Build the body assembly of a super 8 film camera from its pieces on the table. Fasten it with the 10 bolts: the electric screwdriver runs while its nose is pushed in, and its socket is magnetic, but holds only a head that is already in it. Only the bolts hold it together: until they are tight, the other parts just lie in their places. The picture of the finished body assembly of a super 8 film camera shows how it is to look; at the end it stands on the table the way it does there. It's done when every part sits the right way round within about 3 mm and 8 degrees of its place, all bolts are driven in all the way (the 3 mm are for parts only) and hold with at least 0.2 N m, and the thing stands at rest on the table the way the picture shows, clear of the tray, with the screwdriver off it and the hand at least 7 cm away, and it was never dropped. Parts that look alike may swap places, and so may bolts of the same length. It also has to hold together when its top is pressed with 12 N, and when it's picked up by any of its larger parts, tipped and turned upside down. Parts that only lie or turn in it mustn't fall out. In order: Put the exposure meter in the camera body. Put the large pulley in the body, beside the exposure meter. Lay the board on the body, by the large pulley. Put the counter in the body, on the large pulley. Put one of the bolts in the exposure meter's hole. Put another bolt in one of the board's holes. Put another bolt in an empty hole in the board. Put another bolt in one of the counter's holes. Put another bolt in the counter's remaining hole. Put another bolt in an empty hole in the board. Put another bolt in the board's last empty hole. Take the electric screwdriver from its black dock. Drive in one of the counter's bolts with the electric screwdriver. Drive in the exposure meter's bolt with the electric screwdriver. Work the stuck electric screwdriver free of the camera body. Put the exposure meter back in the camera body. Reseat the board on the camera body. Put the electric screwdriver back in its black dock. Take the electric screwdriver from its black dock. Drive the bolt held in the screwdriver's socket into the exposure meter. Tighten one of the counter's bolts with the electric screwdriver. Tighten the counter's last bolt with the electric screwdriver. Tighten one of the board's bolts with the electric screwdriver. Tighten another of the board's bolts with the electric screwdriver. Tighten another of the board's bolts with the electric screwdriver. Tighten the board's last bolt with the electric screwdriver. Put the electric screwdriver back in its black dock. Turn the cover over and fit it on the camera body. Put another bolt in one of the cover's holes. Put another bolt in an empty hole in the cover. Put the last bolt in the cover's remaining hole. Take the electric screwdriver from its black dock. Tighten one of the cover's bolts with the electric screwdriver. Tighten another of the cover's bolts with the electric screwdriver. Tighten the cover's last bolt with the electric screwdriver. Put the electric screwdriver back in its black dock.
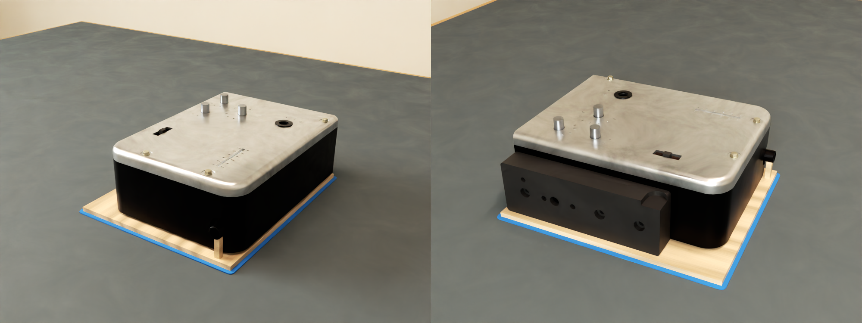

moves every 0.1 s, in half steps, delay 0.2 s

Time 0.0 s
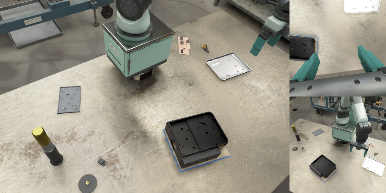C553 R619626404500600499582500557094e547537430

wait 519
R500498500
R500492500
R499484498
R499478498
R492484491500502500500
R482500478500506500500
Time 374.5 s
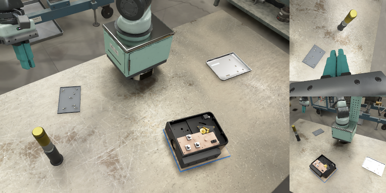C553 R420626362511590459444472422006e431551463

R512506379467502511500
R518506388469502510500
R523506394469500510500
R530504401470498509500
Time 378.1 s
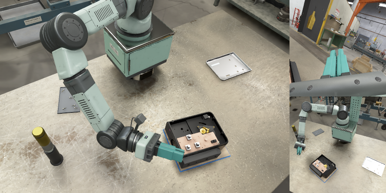C553 R541653312595487471468449420006e453600371

R525536562532464499500
R519536561533464501500
R515536562535466504500
R509536560536468506500
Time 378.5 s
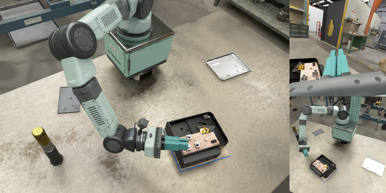C553 R546660323599489491488467406006e458602368

R503532550532472506500
R500530538524478504500
R501530525514486503500
R500534512508494502500
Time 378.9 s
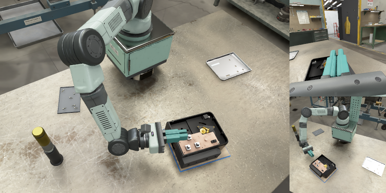C553 R548667336599492512511492401006e464604365

R500540504
R500544500
R500544500
R500538500
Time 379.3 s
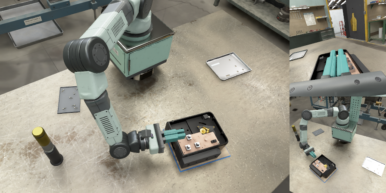C553 R548675339598492518518500402006e467610364

R500528500
R499518498
R499510498
hold
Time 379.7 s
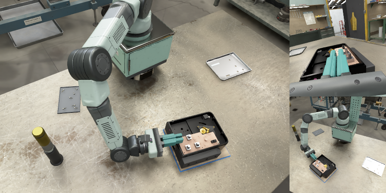C553 R548683339598492518518500402006e468617363

hold
hold
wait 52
R500502500497500499500
R500504500
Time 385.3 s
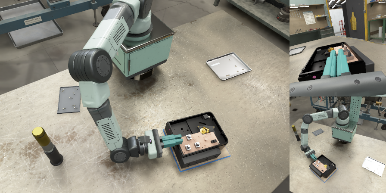C553 R548684339598492517518500402006e468618363

R500506500499500498500
R500506500
R500506500
R500506500
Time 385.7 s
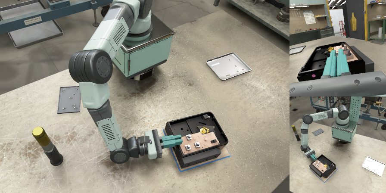C553 R548685339598491518518499402006e469620363

hold
hold
hold
hold
